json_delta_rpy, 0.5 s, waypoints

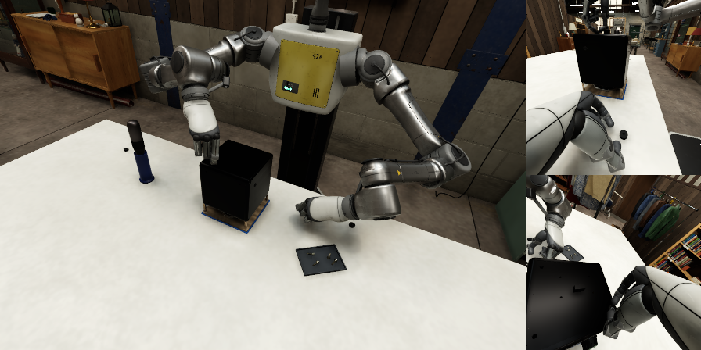R 651 -65 196, 0 0 -100, 71 71 0, 2, tips 18 38 122, 19 65 123, 7 48 69, -11 46 62. L 519 204 24, -50 -28 -82, -50 87 1, 15, tips 16 -29 122, 18 -73 124, 7 -47 80, -11 -44 71. Base. Camera 1117 276 599, -73 -30 -62, -43 90 7

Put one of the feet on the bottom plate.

{"right": {"position": {"x": -0.2, "y": 0.1, "z": -4.4}, "rotation": {"roll": 0.1, "pitch": 0.1, "yaw": 0.0}, "grip": 0.01, "thumb": {"thumb_x": 0.0, "thumb_y": -0.2, "thumb_z": -0.1}, "index": {"index_x": 0.0, "index_y": -0.2, "index_z": -0.1}, "middle": {"middle_x": 0.0, "middle_y": 0.0, "middle_z": 0.4}, "ring": {"ring_x": 0.5, "ring_y": -0.4, "ring_z": 0.3}}, "left": {"thumb": {"thumb_x": 0.0, "thumb_y": 0.1, "thumb_z": 0.5}, "index": {"index_x": -0.4, "index_y": 0.1, "index_z": 0.7}, "middle": {"middle_x": 0.0, "middle_y": -0.1, "middle_z": 0.2}, "ring": {"ring_x": 0.0, "ring_y": 0.0, "ring_z": 0.1}}}
